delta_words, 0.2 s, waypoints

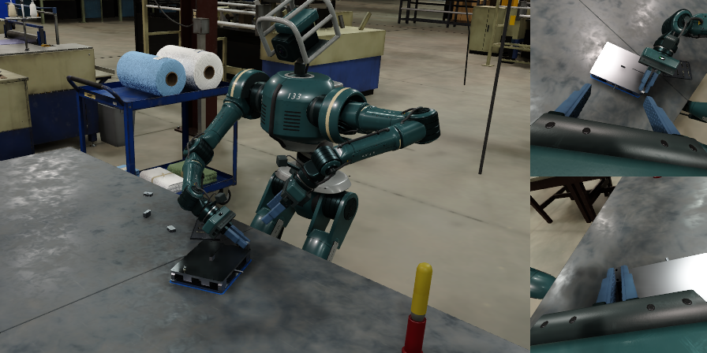R -36 759 1502, 79 53 -29, -35 1 -94, 10. L 33 607 1389, -66 74 10, 15 0 99, 90. Base. Camera 816, 1 34 94, 100 -3 0

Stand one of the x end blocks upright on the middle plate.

R down 2 tipaway 0 close 10 L right 0 tipaway 0 B500500500
